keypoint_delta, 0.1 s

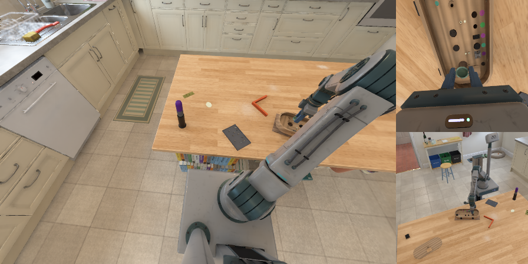R 560 588 456, 0 100 0, -53 0 -85, 32. Base. Head 5 58. Camera 667, 0 85 53, 100 0 0

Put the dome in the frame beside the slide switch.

R499509499497499496502499504 B500500500 E499500
